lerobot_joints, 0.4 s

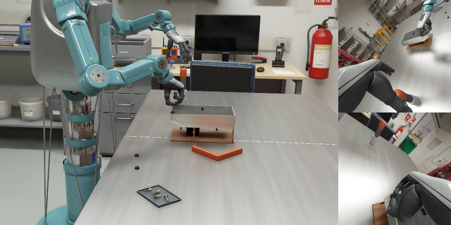R joints 24 26 -45 108 31 -63 3, 425 -67 869, 4 3 -100, 70 71 5, 5, tips 17 32 107, 18 59 109, 7 45 63. L joints 3 60 5 123 70 -72 -8, 398 331 1013, 0 0 -100, -82 57 0, 96, tips 15 12 123, 21 -106 124, 4 -106 125. Torso joints 380. Base. Camera 553 -1827 1323, -8 96 -26, 100 9 2
{"right_j1.pos": 24.2, "right_j2.pos": 26.4, "right_j3.pos": -44.6, "right_j4.pos": 107.8, "right_j5.pos": 30.8, "right_j6.pos": -62.6, "right_j7.pos": 3.3, "right_grip.pos": 5, "right_thumb_x.pos": 16.6, "right_thumb_y.pos": 32.3, "right_thumb_z.pos": 106.8, "right_index_x.pos": 18.1, "right_index_y.pos": 59.0, "right_index_z.pos": 108.6, "right_middle_x.pos": 6.7, "right_middle_y.pos": 45.1, "right_middle_z.pos": 62.6, "left_j1.pos": 2.7, "left_j2.pos": 60.0, "left_j3.pos": 5.2, "left_j4.pos": 123.2, "left_j5.pos": 70.3, "left_j6.pos": -71.8, "left_j7.pos": -7.7, "left_grip.pos": 100, "left_thumb_x.pos": 15.2, "left_thumb_y.pos": 12.0, "left_thumb_z.pos": 123.1, "left_index_x.pos": 21.2, "left_index_y.pos": -105.7, "left_index_z.pos": 124.2, "left_middle_x.pos": 4.1, "left_middle_y.pos": -106.2, "left_middle_z.pos": 125.3, "t1.pos": 380.5, "forward.pos": 0.0, "left.pos": 0.0, "turn_left.pos": 0.0}

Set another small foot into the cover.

{"right_j1.pos": 24.2, "right_j2.pos": 26.3, "right_j3.pos": -44.6, "right_j4.pos": 107.7, "right_j5.pos": 30.8, "right_j6.pos": -62.5, "right_j7.pos": 3.3, "right_grip.pos": 19, "right_thumb_x.pos": 16.6, "right_thumb_y.pos": 21.2, "right_thumb_z.pos": 107.6, "right_index_x.pos": 17.2, "right_index_y.pos": 68.1, "right_index_z.pos": 107.5, "right_middle_x.pos": 6.7, "right_middle_y.pos": 44.1, "right_middle_z.pos": 69.6, "left_j1.pos": 2.7, "left_j2.pos": 60.0, "left_j3.pos": 5.2, "left_j4.pos": 123.2, "left_j5.pos": 70.3, "left_j6.pos": -71.8, "left_j7.pos": -7.7, "left_grip.pos": 100, "left_thumb_x.pos": 15.2, "left_thumb_y.pos": 12.0, "left_thumb_z.pos": 123.1, "left_index_x.pos": 21.2, "left_index_y.pos": -105.6, "left_index_z.pos": 124.3, "left_middle_x.pos": 4.1, "left_middle_y.pos": -106.2, "left_middle_z.pos": 125.3, "t1.pos": 380.5, "forward.pos": 0.0, "left.pos": 0.2, "turn_left.pos": 0.0}
